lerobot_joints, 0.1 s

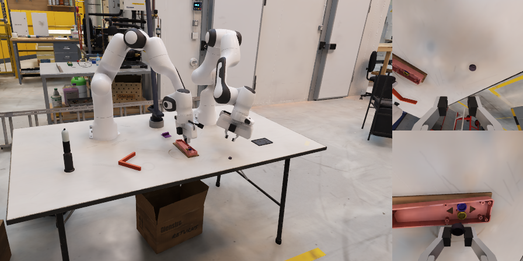R joints 75 27 -26 134 29 17 -65, 435 14 69, 12 6 -99, 99 -1 12, 18. L joints 6 21 8 127 27 34 -63, 587 200 115, -5 -30 -95, 80 56 -22, 30. Camera 1811 -701 746, -81 45 -37, 47 88 5
{"right_j1.pos": 75.4, "right_j2.pos": 26.6, "right_j3.pos": -25.8, "right_j4.pos": 134.2, "right_j5.pos": 29.4, "right_j6.pos": 16.5, "right_j7.pos": -65.1, "right_grip.pos": 23, "left_j1.pos": 5.9, "left_j2.pos": 20.7, "left_j3.pos": 8.3, "left_j4.pos": 127.1, "left_j5.pos": 27.0, "left_j6.pos": 34.0, "left_j7.pos": -62.5, "left_grip.pos": 37}

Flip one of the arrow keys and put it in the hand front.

{"right_j1.pos": 79.2, "right_j2.pos": 29.7, "right_j3.pos": -28.6, "right_j4.pos": 132.8, "right_j5.pos": 26.2, "right_j6.pos": 17.8, "right_j7.pos": -60.5, "right_grip.pos": 0, "left_j1.pos": 11.4, "left_j2.pos": 23.0, "left_j3.pos": 2.1, "left_j4.pos": 126.0, "left_j5.pos": 12.2, "left_j6.pos": 30.8, "left_j7.pos": -57.8, "left_grip.pos": 37}
